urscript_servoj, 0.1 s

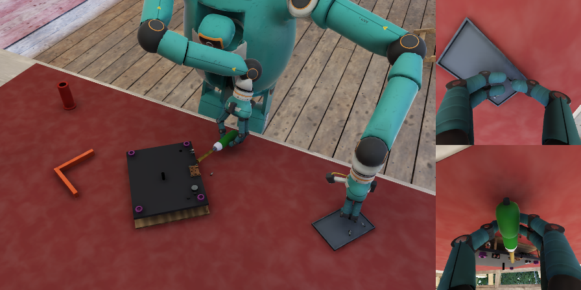R joints 94 0 -95 95 59 -88 44, 316 128 47, 39 -10 -91, 24 97 0, 25, tips 0 -21 145, 12 21 146, -12 21 147. L joints 43 84 -56 81 -89 65 -165, 408 541 27, -1 0 -100, -99 -15 1, 8, tips 0 13 129, 12 -12 131, -12 -12 131. Torso joints 475. Base. Camera 1147 494 918, -64 -31 -70, -44 90 1
servoj([1.6460, -0.0006, -1.6530, 1.6609, 1.0339, -1.5427, 0.7691]) # right
rq_move(205) # right
set_thumb([0.000, -0.021, 0.145]) # right
set_index([0.012, 0.021, 0.146]) # right
set_middle([-0.012, 0.021, 0.147]) # right
servoj([0.7513, 1.4701, -0.9742, 1.4193, -1.5511, 1.1395, -2.8718]) # left
rq_move(238) # left
set_thumb([0.000, 0.013, 0.129]) # left
set_index([0.012, -0.012, 0.131]) # left
set_middle([-0.012, -0.012, 0.131]) # left
set_torso([0.475])
set_base([0.000, 0.000, 0.0000])

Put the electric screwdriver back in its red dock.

servoj([1.6688, 0.0115, -1.6214, 1.6855, 1.0573, -1.5683, 0.7680]) # right
rq_move(235) # right
set_thumb([0.000, 0.001, 0.134]) # right
set_index([0.012, 0.002, 0.139]) # right
set_middle([-0.012, 0.000, 0.139]) # right
set_thumb([0.000, 0.013, 0.130]) # left
set_base([0.000, 0.000, 0.0001])
